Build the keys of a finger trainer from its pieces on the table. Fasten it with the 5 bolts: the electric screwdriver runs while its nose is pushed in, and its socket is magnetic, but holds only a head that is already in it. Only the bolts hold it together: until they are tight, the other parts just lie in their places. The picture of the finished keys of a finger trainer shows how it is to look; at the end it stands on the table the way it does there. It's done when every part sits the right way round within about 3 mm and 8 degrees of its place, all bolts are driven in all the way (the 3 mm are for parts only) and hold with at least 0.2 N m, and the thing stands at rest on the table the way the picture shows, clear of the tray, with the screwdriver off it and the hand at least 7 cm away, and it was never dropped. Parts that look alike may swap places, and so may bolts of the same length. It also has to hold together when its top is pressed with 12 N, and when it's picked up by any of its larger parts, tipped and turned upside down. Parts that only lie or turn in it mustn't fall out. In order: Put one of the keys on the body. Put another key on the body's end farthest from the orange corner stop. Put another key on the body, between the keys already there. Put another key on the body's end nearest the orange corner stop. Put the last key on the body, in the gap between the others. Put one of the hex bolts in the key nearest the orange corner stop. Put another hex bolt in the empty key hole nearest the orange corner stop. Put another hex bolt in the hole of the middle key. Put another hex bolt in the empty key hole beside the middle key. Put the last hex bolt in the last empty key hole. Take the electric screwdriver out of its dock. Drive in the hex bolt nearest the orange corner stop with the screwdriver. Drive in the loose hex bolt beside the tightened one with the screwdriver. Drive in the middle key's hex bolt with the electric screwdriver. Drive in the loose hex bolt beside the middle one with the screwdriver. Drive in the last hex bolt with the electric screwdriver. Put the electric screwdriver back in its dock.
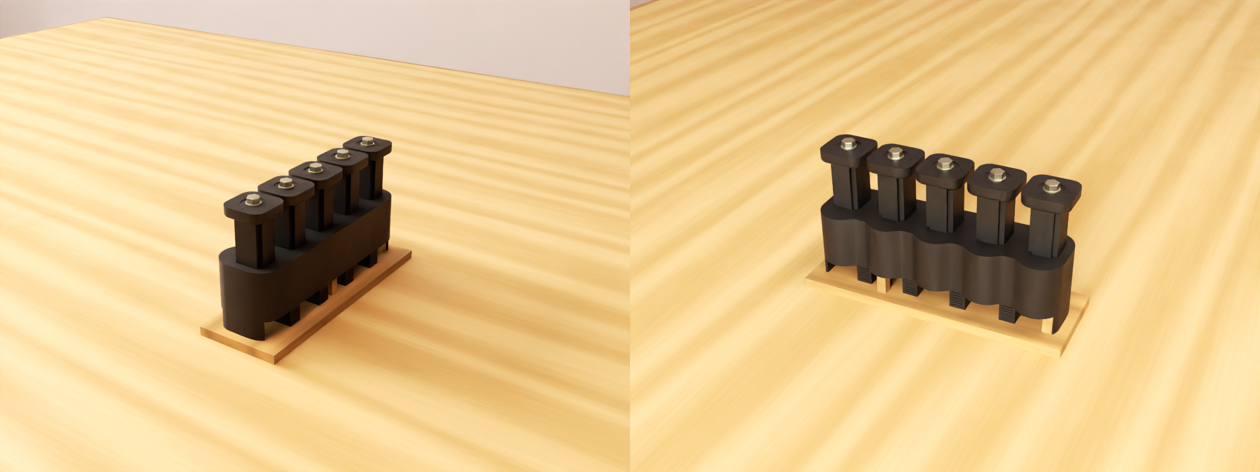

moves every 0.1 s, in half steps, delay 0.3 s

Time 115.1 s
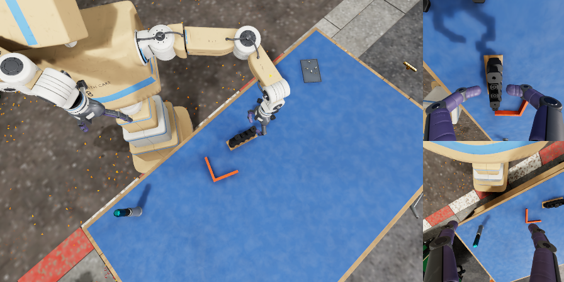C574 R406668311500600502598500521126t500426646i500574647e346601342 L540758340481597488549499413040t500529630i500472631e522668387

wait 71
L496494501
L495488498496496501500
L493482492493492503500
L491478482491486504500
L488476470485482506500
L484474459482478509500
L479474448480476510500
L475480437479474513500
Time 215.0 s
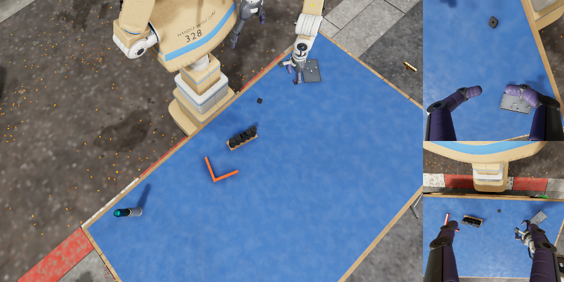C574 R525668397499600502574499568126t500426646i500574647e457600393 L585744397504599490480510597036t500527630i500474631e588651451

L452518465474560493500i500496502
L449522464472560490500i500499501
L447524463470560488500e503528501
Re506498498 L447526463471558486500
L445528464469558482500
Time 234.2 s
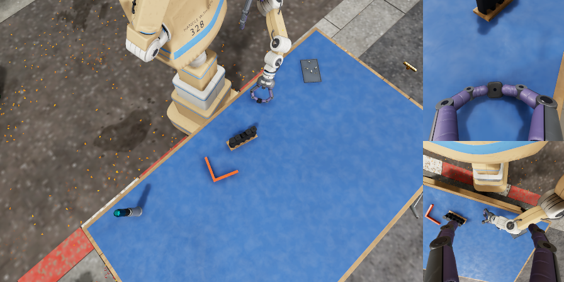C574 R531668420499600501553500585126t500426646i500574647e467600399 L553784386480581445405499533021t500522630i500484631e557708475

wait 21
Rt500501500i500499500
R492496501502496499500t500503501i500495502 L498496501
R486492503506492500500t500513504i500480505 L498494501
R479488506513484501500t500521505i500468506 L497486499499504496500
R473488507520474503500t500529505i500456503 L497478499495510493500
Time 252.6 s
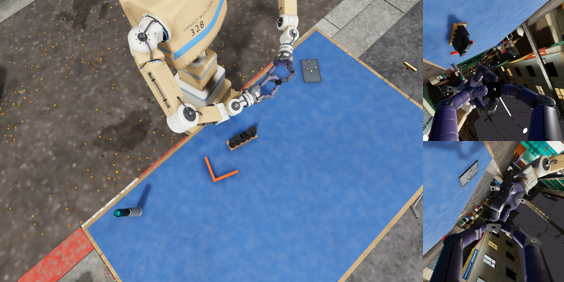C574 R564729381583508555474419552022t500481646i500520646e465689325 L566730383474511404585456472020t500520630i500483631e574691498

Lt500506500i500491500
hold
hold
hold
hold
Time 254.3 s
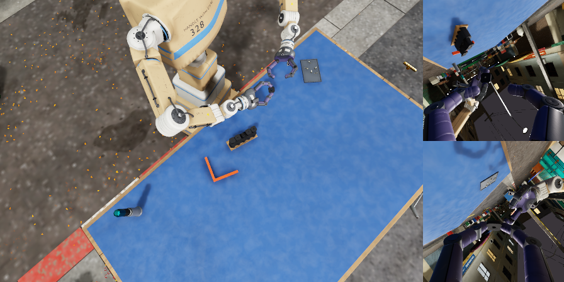C574 R556732371581531550479436574022t500482646i500520646e458678319 L568730388474511404585456472045t500532630i500470631e575690502

R445532421452484519500
R446536424454482520500e481474495 L499496503
R448540428453480523500e490484497
R452542433453478523500
R459544441456476524500
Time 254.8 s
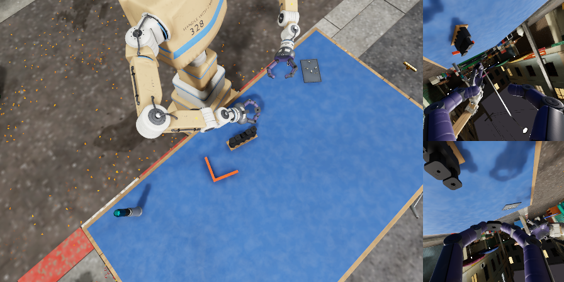C574 R540740350568563537475473593022t500482646i500520646e445666313 L568730388474511404585456472045t500532630i500470631e574690502

R467548455460476524500e537496507
R477548468468480521500 Le499498492
R484544481474484517500
R492532490485490510500
R495522498491496506500
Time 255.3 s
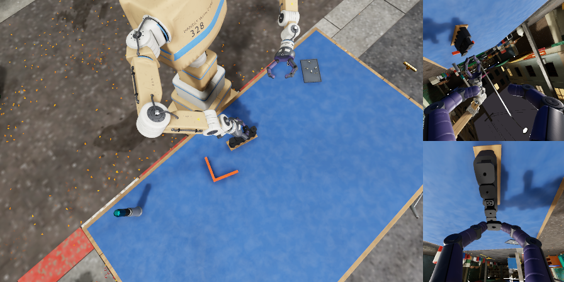C574 R529754334546586520458502591022t500482646i500520646e446663314 L568730388474511404585456472045t500532630i500470631e575691503

R498508501
R498500501
hold
hold
hold
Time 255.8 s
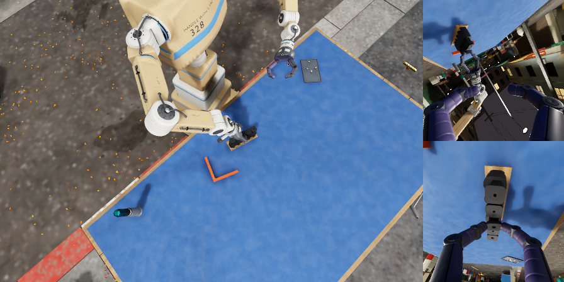C574 R527760331539591513452508587022t500482646i500520646e453663315 L568729388474511404585456472045t500532630i500470631e575690502

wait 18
Rt500511496
Ri500483494
hold
hold
hold
hold
hold
hold
hold
hold
hold
hold
hold
hold
hold
hold
R498498501503500497500
R498500501506500489500
R496502500510500483500
R496500500510500481500
R496498500510498481500
R496498501512498480500
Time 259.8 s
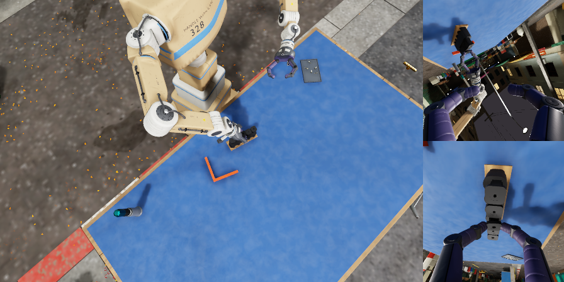C574 R527761331542589516452508587022t500481646i500520646e451665315 L568729388474511404585456472045t500532630i500470631e575690502

R496498500509500486500
hold
R499498503
hold
hold
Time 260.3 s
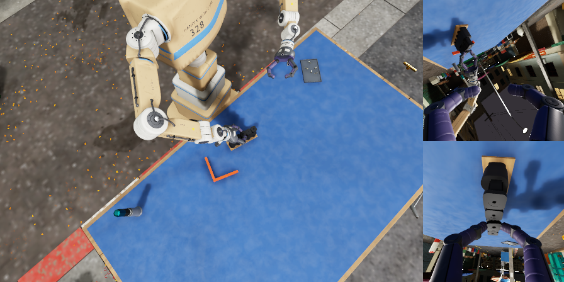C574 R527761331555580524452507588022t500481646i500520646e442670313 L568729388474511404585456472045t500532630i500470631e575690502

hold
hold
Ri500483493
hold
hold
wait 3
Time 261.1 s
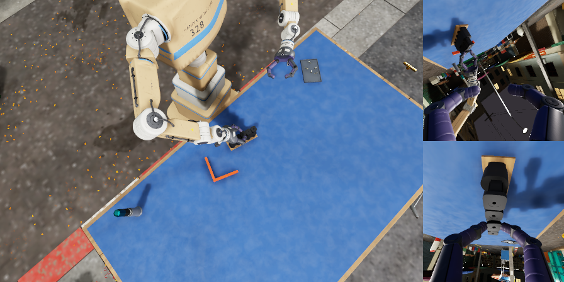C574 R527761331556579524453506588022t500481646i500520646e441670313 L568729388474511404585456472045t500532630i500470631e575690502

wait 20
R501496502496500506500
R501496504492500512500
R502496506490498517500
R502494506490498517500
R504494505488500518500
R503496503488500518500
R501496504492498512500
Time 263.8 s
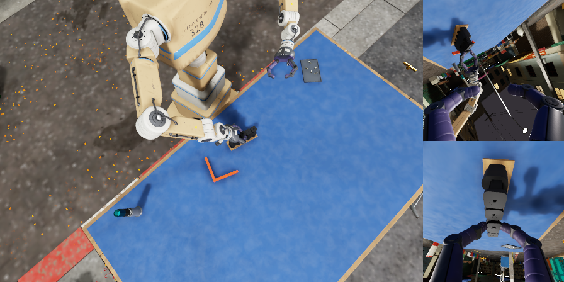C574 R527761331550584521452507587022t500481646i500520646e445668314 L568729388474511404585456472045t500532630i500470631e575690502

R499496503
hold
hold
hold
hold
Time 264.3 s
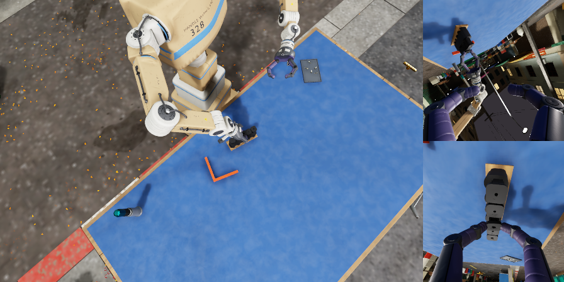C574 R528761332540591515450508586022t500481646i500520646e453664315 L568729388474511404585456472045t500532630i500470631e575690502

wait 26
R498498501503500497500i500484494
R492502501515502477500t500510497i500485495
R487504499521502461500
R490502497514502471500i500489496
R496500500
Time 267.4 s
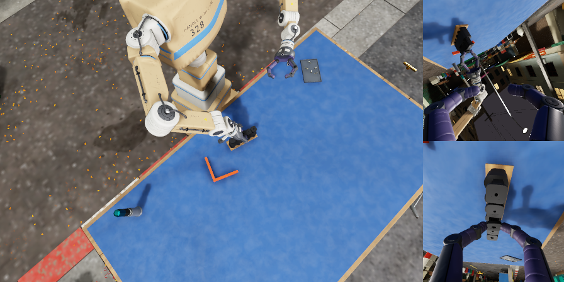C574 R528761331540590515450508586022t500481646i500520646e452665315 L568729388474511404585456472045t500532630i500470631e575690502

R499498503498500505500i500490497
R499496503
hold
Rt500507498
hold
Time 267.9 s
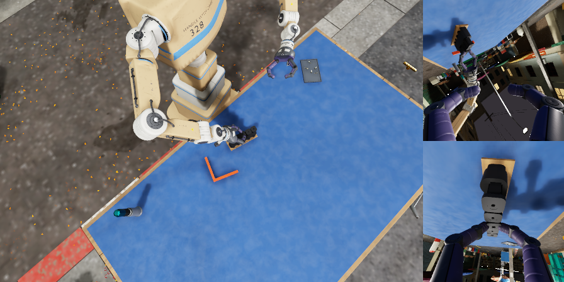C574 R526762331554581523452507588016t500484646i500516645e442670313 L568729388474511404585456472045t500532630i500470631e575690502

hold
Ri500490496
hold
hold
hold
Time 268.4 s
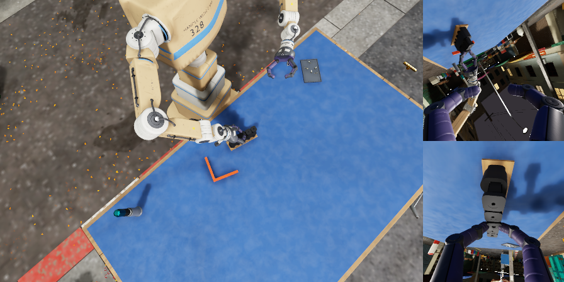C574 R526762331554581522452507588016t500484646i500516645e442670313 L568729388474511404585456472045t500532630i500470631e575690502

hold
hold
hold
hold
Ri500491497
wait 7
Rt500507497
hold
hold
hold
hold
hold
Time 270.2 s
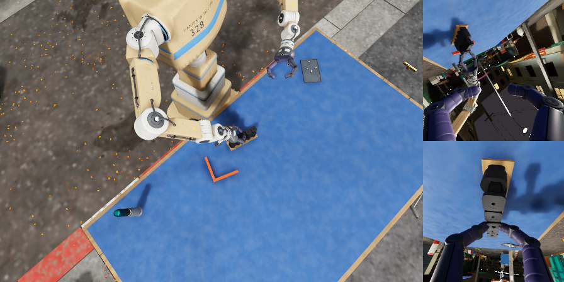C574 R526762331554581522452507588016t500484646i500516645e443670313 L568729388474511404585456472045t500532630i500470631e575690502

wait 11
R499496503499500498500
R498496501499500496500
hold
R500498500
hold
R503496501498500501500
R503496501499500503500
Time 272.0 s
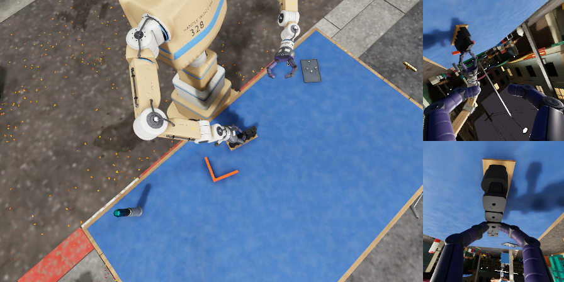C574 R526762331555581522452509588016t500484646i500517645e442670313 L568729388474511404585456472045t500532630i500470631e575690502

R501496504500500506500
R501496504499500509500
R501496502500500511500
R499498503503500512500
R498498501503500512500
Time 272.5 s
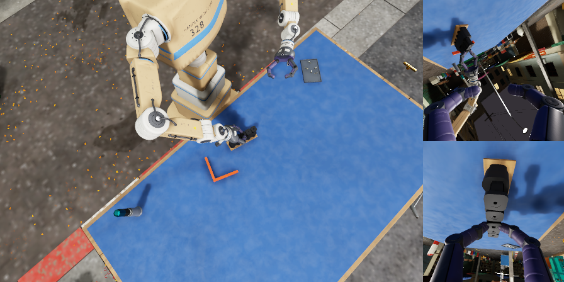C574 R527762331553582522452508587016t500484646i500517645e443670313 L568729388474511404585456472045t500532630i500470631e575690502

hold
hold
hold
hold
hold
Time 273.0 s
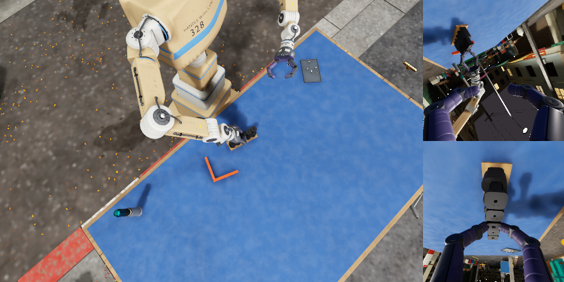C574 R527762331545586523452502587016t500484646i500517645e448668314 L568729388474511404585456472045t500532630i500470631e575690502

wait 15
Ri500491497
hold
hold
hold
hold
hold
hold
hold
hold
hold
hold
hold
hold
hold
R499498503499502503500
hold
R499498503500500500500
R499498503
hold
hold
hold
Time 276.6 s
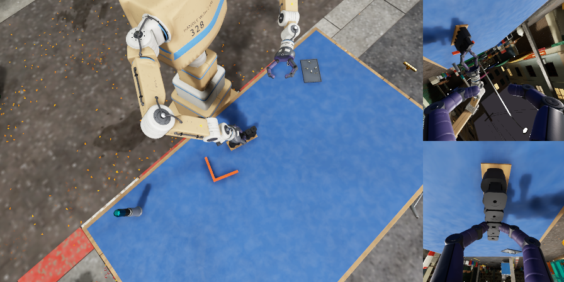C574 R527762331545587522452502588016t500484646i500517645e448668314 L568729388474511404585456472045t500532630i500470631e575690502

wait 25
R499498503494500500500t500507497
R500496504487498501500
R500496504489498500500
hold
R500498500
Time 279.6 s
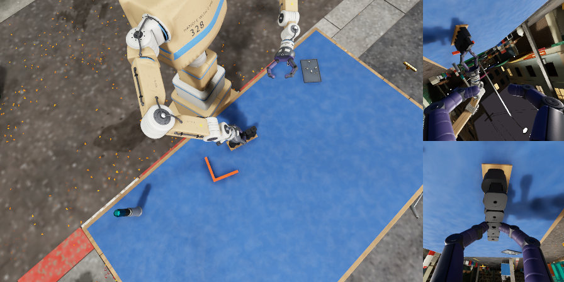C574 R527762331545587521452503588016t500484646i500517645e448668314 L568729388474511404585456472045t500532630i500470631e575690502

R500498500501500502500
R500496500503500503500
R500494500506500504500t500507498
R498496501506500504500
R499496503505500502500i500490497
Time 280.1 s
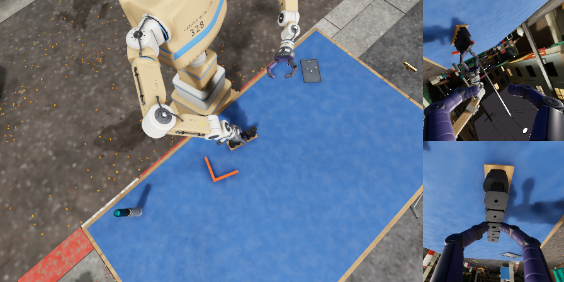C574 R527762331544588518451507587016t500484645i500517646e449667314 L568729388474511404585456472045t500532630i500470631e575690502

hold
Ri500489496
hold
hold
hold
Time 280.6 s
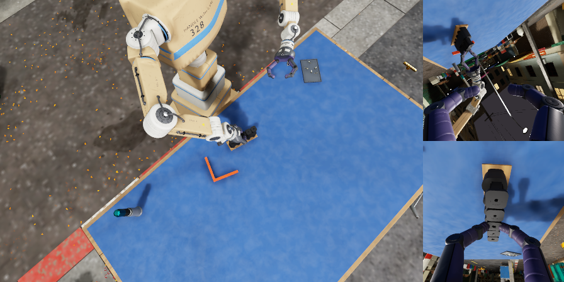C574 R527762331542588522451501587016t500485646i500517646e450667315 L568729388474511404585456472045t500532630i500470631e575690502

Rt500507497i500491497
Rt500506498
hold
hold
hold
hold
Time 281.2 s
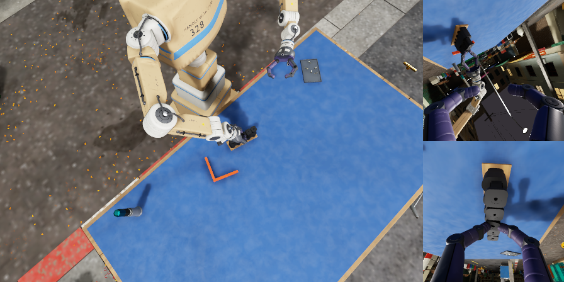C574 R527762331542588522451502587011t500487645i500515645e450667315 L568729388474511404585456472045t500532630i500470631e575690502

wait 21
R497500503490500497500
R498498505481498495500
R498498505483496496500t500506498
Ri500491498e500510500
hold
R498498501
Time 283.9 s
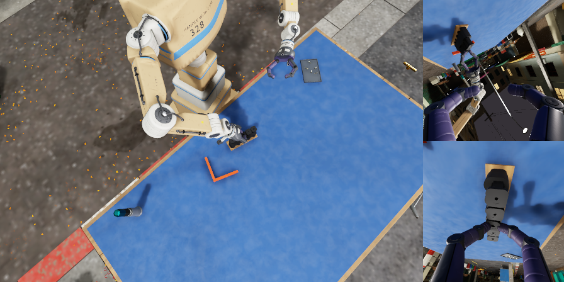C574 R527762331544589515450510586011t500487645i500514645e450667314 L568729388474511404585456472045t500532630i500470631e575690502

Rt500508497i500492497
hold
Ri500491497
hold
hold
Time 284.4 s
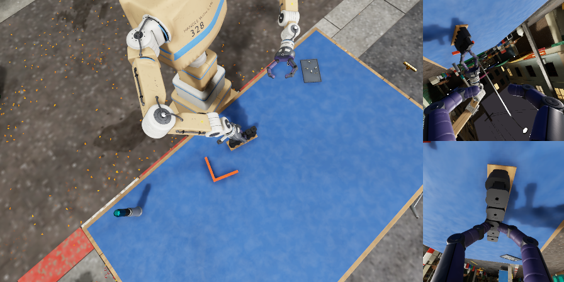C574 R527762331544589514450512586010t500487645i500513645e449668314 L568729388474511404585456472045t500532630i500470631e575690502

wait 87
Rt500505498i500494498
Rt500501500i500499500
Rt500498500i500502500
Rt500496500i500504500
Rt500497500i500503500
R499498503
Rt500495500i500503501
Ri500504501
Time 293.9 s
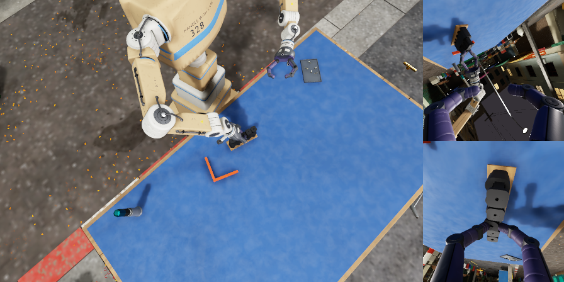C574 R527762331544589514450512586015t500484646i500516645e449668314 L568729388474511404585456472045t500532630i500470631e575690502

hold
Rt500498500i500503501
Rt500497500i500504500
Rt500497500i500504500
Ri500503500
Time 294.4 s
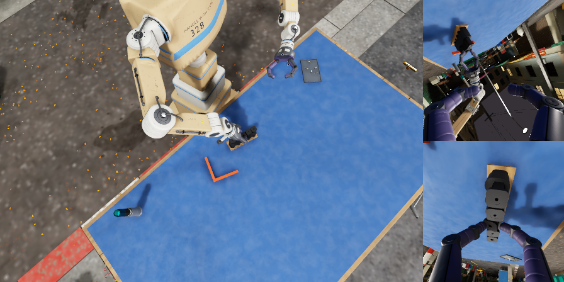C574 R527762331544589514450512586024t500479646i500520646e449668314 L568729388474511404585456472045t500532630i500470631e575690502

hold
Rt500497500i500503500
hold
hold
hold
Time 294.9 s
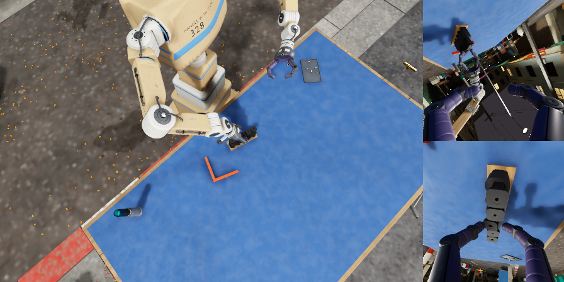C574 R527762331544589514450512586031t500476646i500523646e449668314 L568729388474511404585456472045t500532630i500470631e575690502

Rt500497500i500504500
hold
hold
hold
Rt500498500i500502500
R499494503
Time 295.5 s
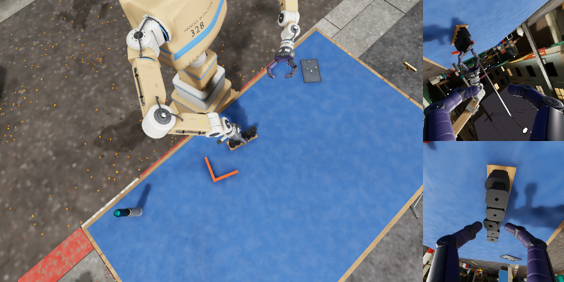C574 R527762331544589514450512586042t500471646i500529646e449668314 L568729388474511404585456472045t500532630i500470631e575690502

R499490503
R499484503
R498478501
R498474501
R501472502
R499478503
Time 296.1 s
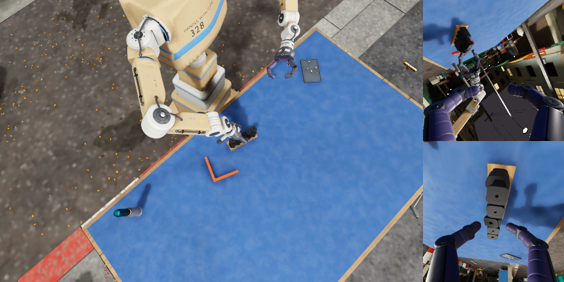C574 R527760331544589514450512586045t500469646i500531646e449667314 L568729388474511404585456472045t500532630i500470631e575690502

R498484501
hold
hold
hold
hold
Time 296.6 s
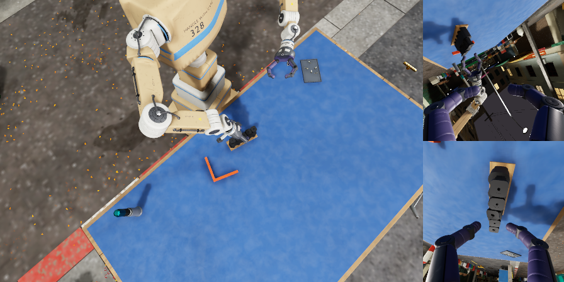C574 R527755331544589514450512586045t500469646i500531646e447664314 L568729388474511404585456472045t500532630i500470631e575690502

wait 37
R499492503
R496486501
R494478502
R494470502
R495464498
R493466498
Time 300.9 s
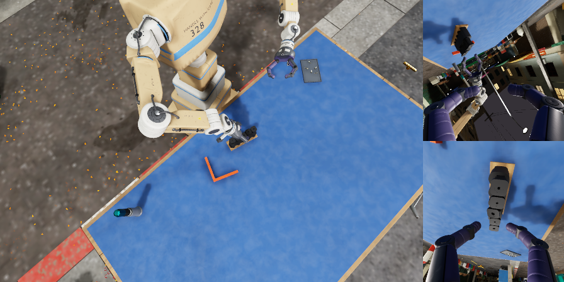C574 R527753331544589514450512586045t500469646i500531646e447663314 L568729388474511404585456472045t500532630i500470631e575690502

R496474500
R496482501
R499488503
hold
hold
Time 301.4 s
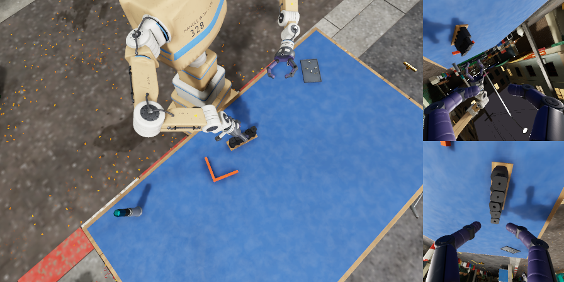C574 R526746330544589514450512586045t500469646i500531646e444660313 L568729388474511404585456472045t500532630i500470631e575690502

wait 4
Rt500497501i500503501
Rt500486503i500514503
Rt500474504i500529503
Rt500464500i500537500
Rt500471497i500531497
hold
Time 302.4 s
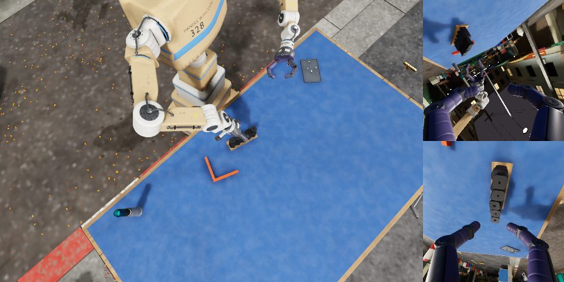C574 R526745330544589514450512586053t500465647i500535648e444659313 L568729388474511404585456472045t500532630i500470631e575690502

Rt500492498i500507498
hold
hold
hold
hold
